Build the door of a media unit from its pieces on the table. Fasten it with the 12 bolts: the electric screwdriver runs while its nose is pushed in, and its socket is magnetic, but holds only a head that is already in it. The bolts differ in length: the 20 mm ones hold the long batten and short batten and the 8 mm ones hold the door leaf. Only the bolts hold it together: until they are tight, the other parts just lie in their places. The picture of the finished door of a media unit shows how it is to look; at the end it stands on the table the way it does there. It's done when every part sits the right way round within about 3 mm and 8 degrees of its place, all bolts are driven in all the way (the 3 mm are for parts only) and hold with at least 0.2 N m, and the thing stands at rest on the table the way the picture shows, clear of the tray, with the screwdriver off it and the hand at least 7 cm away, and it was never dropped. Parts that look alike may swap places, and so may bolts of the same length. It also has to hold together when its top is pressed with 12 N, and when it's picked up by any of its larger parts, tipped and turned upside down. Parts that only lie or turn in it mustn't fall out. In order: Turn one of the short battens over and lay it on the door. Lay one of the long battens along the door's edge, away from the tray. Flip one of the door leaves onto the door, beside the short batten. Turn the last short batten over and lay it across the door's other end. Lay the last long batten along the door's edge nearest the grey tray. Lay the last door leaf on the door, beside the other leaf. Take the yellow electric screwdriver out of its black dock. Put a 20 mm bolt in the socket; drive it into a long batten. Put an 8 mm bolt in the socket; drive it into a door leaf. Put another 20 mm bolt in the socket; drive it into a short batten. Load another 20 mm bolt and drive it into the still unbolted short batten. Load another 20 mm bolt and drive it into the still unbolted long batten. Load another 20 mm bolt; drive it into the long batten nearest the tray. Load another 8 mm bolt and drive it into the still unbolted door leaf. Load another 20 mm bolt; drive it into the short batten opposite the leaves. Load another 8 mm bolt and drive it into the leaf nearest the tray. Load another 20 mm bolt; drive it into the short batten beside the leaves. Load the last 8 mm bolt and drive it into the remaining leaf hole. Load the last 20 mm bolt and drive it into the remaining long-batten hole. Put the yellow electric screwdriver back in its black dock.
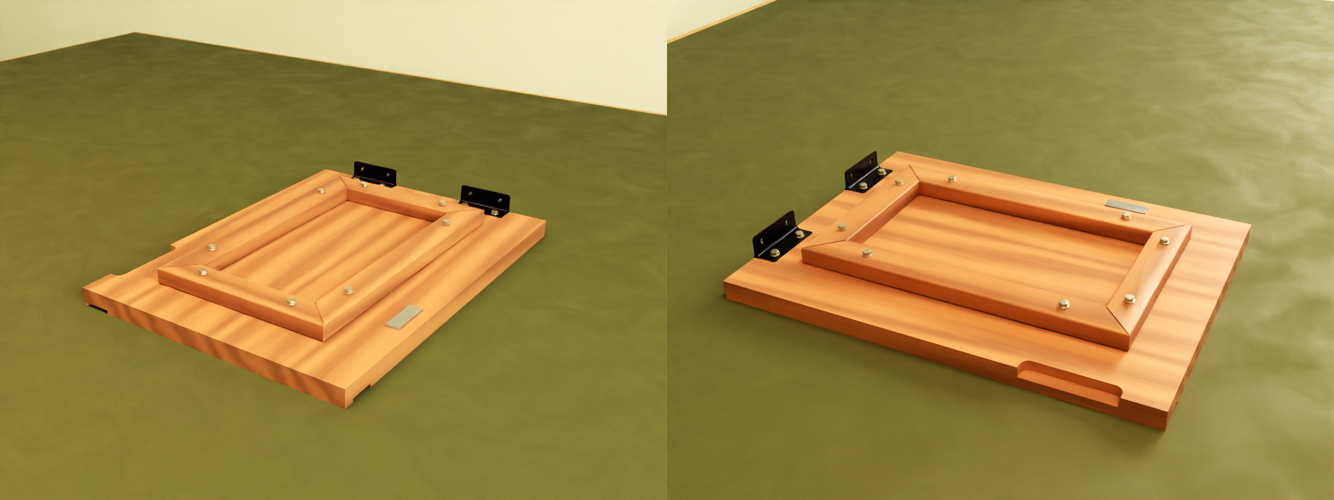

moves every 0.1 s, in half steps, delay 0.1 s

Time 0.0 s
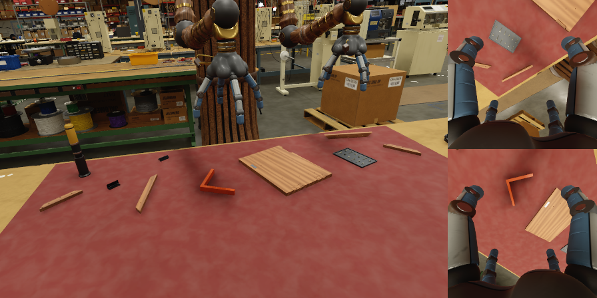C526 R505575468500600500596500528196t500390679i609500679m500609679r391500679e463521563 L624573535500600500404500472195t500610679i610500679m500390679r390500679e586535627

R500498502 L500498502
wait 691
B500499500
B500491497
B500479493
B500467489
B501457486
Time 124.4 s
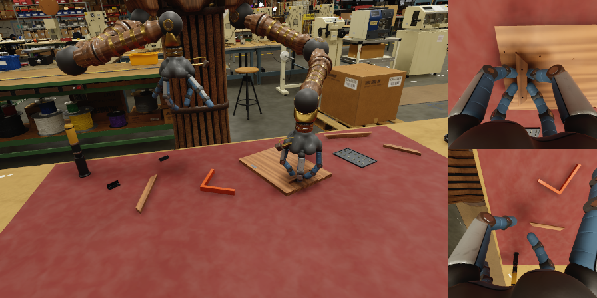C526 R458581507500600500442501419039t500471678i646500657m500529678r354500658e358536521 L568642470499600501404499527031t500525678i526499678m501474678r474501678e602545566

Lt501495497
Lt501495498
Lt501495498
Lt501495498
Lt501495498
Lt501495498
Lt501494497
Lt501494497
Lt501495497
Lt501495498
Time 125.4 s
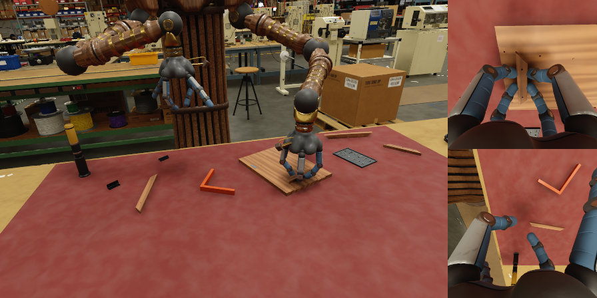C526 R458581507500600500442501419039t500471678i646500657m500529678r354500658e358536521 L568642470499600501404499527031t500525678i526499678m501474678r474501678e602545566

Lt501495498
Lt501495498
Lt501495497
Lt501495497
Lt501495497
Lt501495498
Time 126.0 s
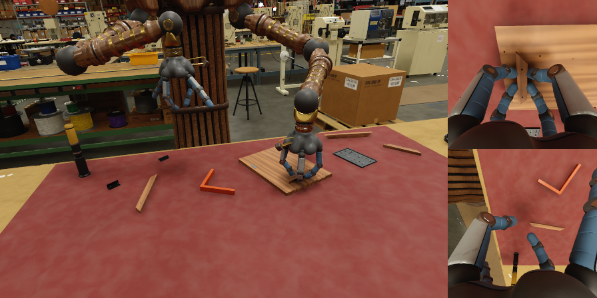C526 R458581507500600500442501419039t500471678i646500657m500529678r354500658e358536521 L568642470499600501404499527031t500525678i526499678m501474678r474501678e602545566

Lt501495498
Lt501495498
Lt501495498
Lt501495498
Lt501495498
Lt501495498
Lt501495497
Lt501495497
Lt501495497
Lt501495498
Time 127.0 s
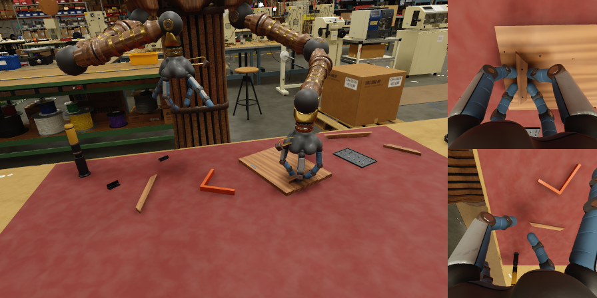C526 R458581507500600500442501419039t500471678i646500657m500529678r354500658e358536521 L568642470499600501404499527031t500525678i526499678m501474678r474501678e602545566

Lt501495498
Lt501495498
Lt501495498
Lt501495498
Lt501495498
Lt501495498
Lt501495498
Lt501495497
Lt501495497
Lt501495497
Lt501495498
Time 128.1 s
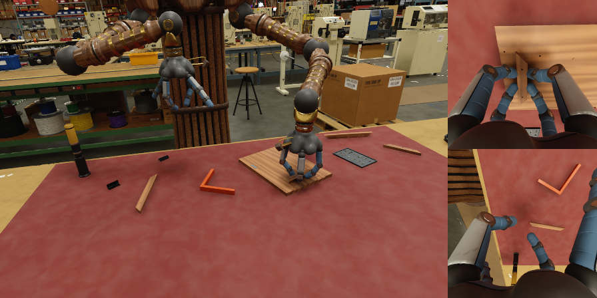C526 R458581507500600500442501419039t500471678i646500657m500529678r354500658e358536521 L568642470499600501404499527031t500525678i526499678m501474678r474501678e602545566

Lt501495498
Lt501495498
Lt501495498
L498498504t501495498
Lt501495498
L498498504500498500500t501495498
L498498504t501495497
L498498504t501495497
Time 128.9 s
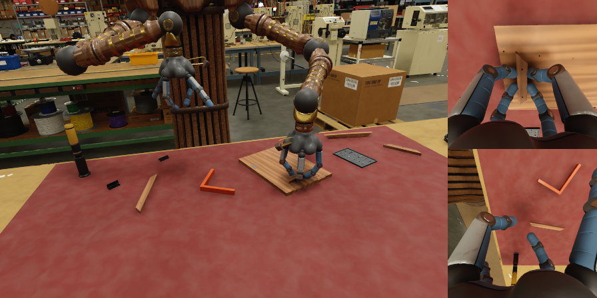C526 R458581507500600500442501419039t500471678i646500657m500529678r354500658e358536521 L568642471499600501404499526031t500525678i526499678m501474678r474501678e602545566

Lt501495498
L498500502t501495498m494508496
Lt501495498
L500500502t501495498
L500500502t501495498
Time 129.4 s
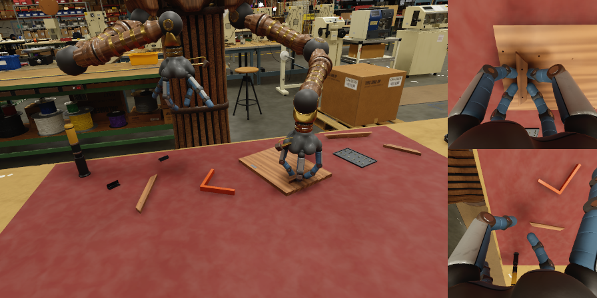C526 R458581507500600500442501419039t500471678i646500657m500529678r354500658e358536521 L568643471499600501404499526031t500525678i526499678m501474678r474501678e602546566

Lt501495498
Lt501495498
Lt501495498
Lt501495498
Lt501495498i493504497m496507497r506496497
L498498502t501498499i496503499m497503499r503497499
Lt500501500i500501500m499500500r499500500
Li501500500m500499500
L498498502t500502500i502500500m500498500r498500500
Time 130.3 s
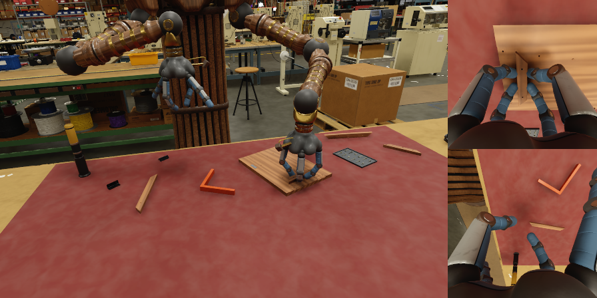C526 R458581507500600500442501419039t500471678i646500657m500529678r354500658e358536521 L568643471499600501404499526033t500526678i527499678m501473678r473502678e602546566

Lt500502500i502501500m499498500r498499500
Lt500504500i504501500m499496500r496499500
Lt500509500i509501500m499492500r493499500
Lt500509500i509501500m499492500
Lt500505501i505501501m499495501r495499501
hold
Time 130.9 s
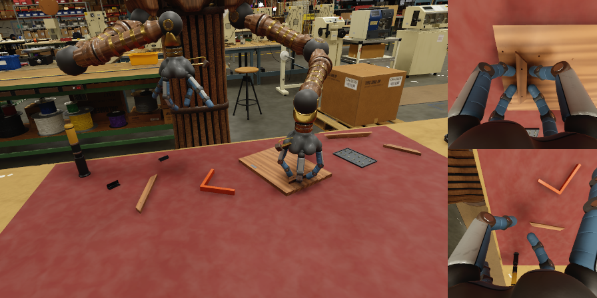C526 R458581507500600500442501419039t500471678i646500657m500529678r354500658e358536521 L568643471499600501404499526049t500535678i535499678m501466678r467501678e602546566

hold
Lt500497499i496500499m500504499r504500499
L500496500t500495498i493500498m500507498r507500498
L498494500t500496498i495500498m500505498r504500498
L498492502t500502501i503500501m500497501r496500501
hold
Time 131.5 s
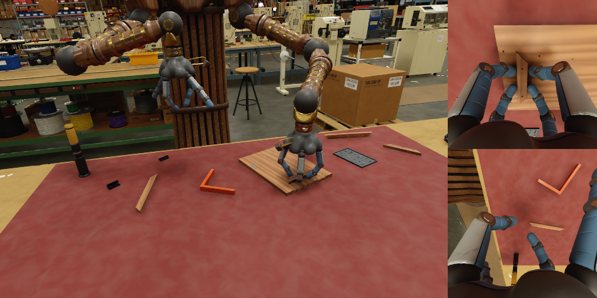C526 R458581507500600500442501419039t500471678i646500657m500529678r354500658e358536521 L568643471499600501404499526043t500532678i531500677m500469677r470500677e602545566

hold
hold
hold
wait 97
L498494502
L498486502
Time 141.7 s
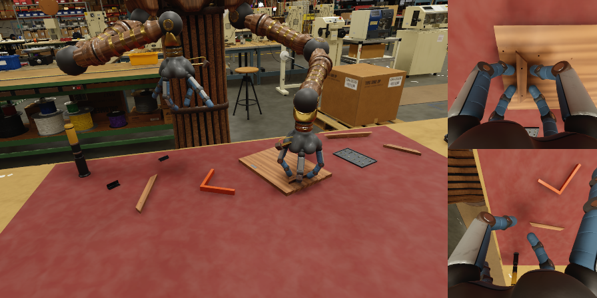C526 R458581507500600500442501419039t500471678i646500657m500529678r354500658e358536521 L568642471499600501404499526051t500535679i536500679m500465679r464500679e602545566

L498474502
L500462502t500503500i503500500m500497500r497500500e505480495
L505450507500502500500
L512446517t500503500m500497500
L526452531500504500500
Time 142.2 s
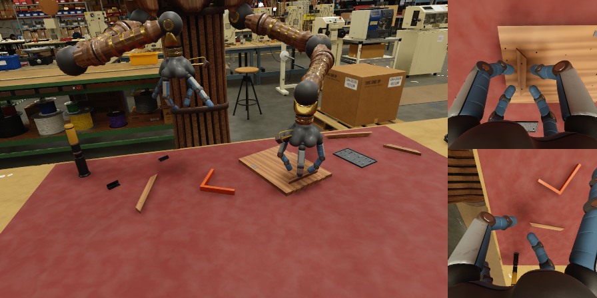C526 R458581507500600500442501419039t500471678i646500657m500529678r354500658e358536521 L569633472500600500404500527056t500538679i538500679m500462679r462500679e606540568

L540466548500506500500e537482540
L554482560500510500500
L563494571500510502500
L566500577502510502500e545498569
L566500577502512500500
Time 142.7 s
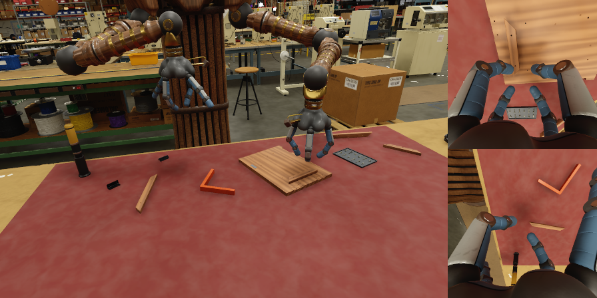C526 R458581507500600500442501419039t500471678i646500657m500529678r354500658e358536521 L580627485499600499406500533058t500539679i539500679m500461679r461500679e617538582

L566500577502512500500
L566500577502512500500e535494572
L567496574502512500500
L569496574502510500500e527488571
L569496574500510500500
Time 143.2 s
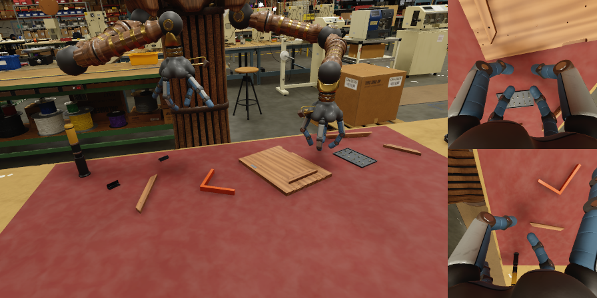C526 R459581507500600500442501419039t500471678i646500657m500529678r354500658e358536521 L599627505500600500410500544058t500539679i539500679m500461679r461500679e628536604

L569498574500512500500
L568500576502512500500e517488571
L568500576502512500500
L566502577502512500500
L566502579500510500500e508488569
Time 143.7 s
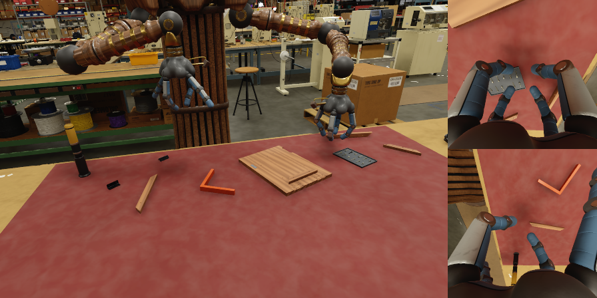C526 R459580507500600500442501419039t500471678i646500657m500529678r354500658e358536521 L620627528499600500416499555058t500539679i539500679m500461679r461500679e634532631

L566500579500510500500
L566500579502512498500
L568500580502512498500
L570500578500510500500e499486563
L563504571500510500500
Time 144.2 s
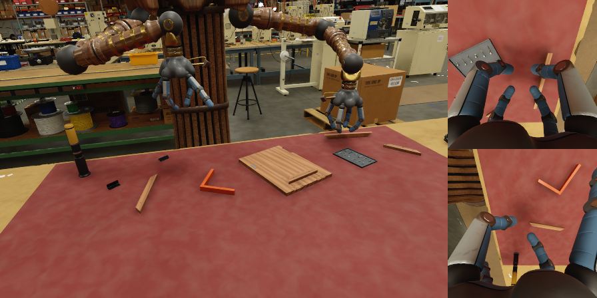C526 R459580507500600500442501419039t500471678i646500657m500529678r354500658e358536521 L637628547500600500422500563058t500539679i539500679m500461679r461500679e635530648

L553510558500508500500
L540516544500506500500
L526520529
L510518515502502498500
L503512508
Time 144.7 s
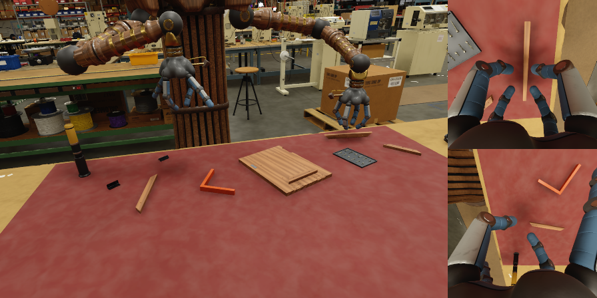C526 R459580507500600500442501419039t500471678i646500657m500529678r354500658e358536521 L650632561499600500427500568058t500539679i539500679m500461679r461500679e633529660

L498504502
hold
hold
hold
hold
hold
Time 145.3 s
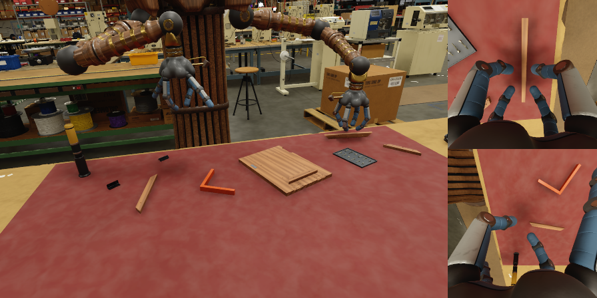C526 R459580507500600500442500419039t500471678i646500657m500529678r354500658e358536521 L651634562500600500427500568058t500539679i539500679m500461679r461500679e633530660

hold
L498498502
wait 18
L498502500
L500510500e501504490
L500522500
L502534500
L502536500
